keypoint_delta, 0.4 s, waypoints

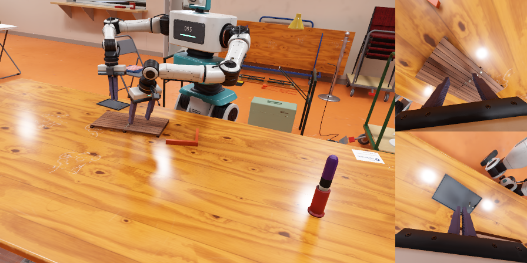R -390 520 1390, 5 99 -11, 100 -6 -3, 6. L -220 519 1150, -24 93 28, -76 0 -65, 71. Base. Camera 570, 3 44 90, 100 -7 0

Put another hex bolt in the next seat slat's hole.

R505499488536495475520488462 L500500500500501500500501500 B500500500
